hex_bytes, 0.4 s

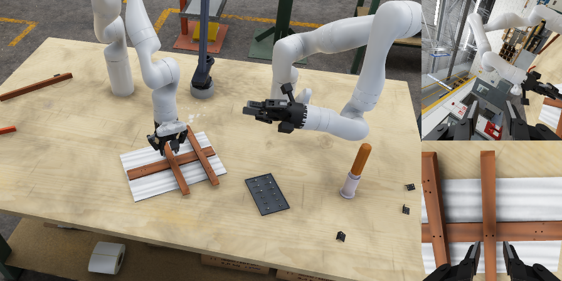R -137 937 886, 0 100 1, -93 0 -36, 36. L 122 716 837, -98 -20 0, -17 87 46, 40. Camera 1014, 0 71 70, 100 0 0

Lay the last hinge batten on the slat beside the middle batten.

5A09CE5507F980B9AB94080080080080080080086B
